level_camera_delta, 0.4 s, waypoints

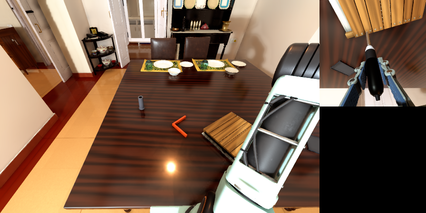R 656 474 495, 41 87 26, -53 0 85, 29. Base. Camera 688, 0 65 76, 100 0 0

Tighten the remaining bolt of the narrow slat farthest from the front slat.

R500513500500499500471 B500500500
